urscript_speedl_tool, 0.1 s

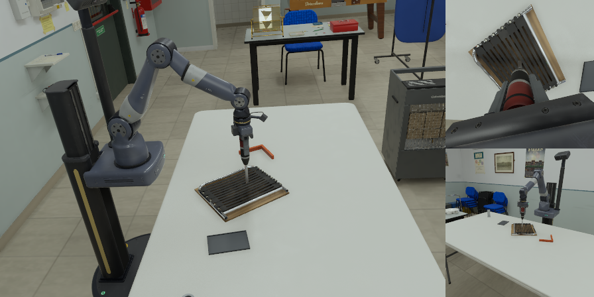R 12 781 1404, 0 100 0, 25 0 -97, 37. Base. Camera 986, -5 48 88, 100 10 0

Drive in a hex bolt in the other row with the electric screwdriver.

speedl(in_tool([0.000, 0.000, 0.000, 0.00, 0.00, 0.00]), a=5)
rq_move(254)
set_base([0.058, 0.242, 0.01])
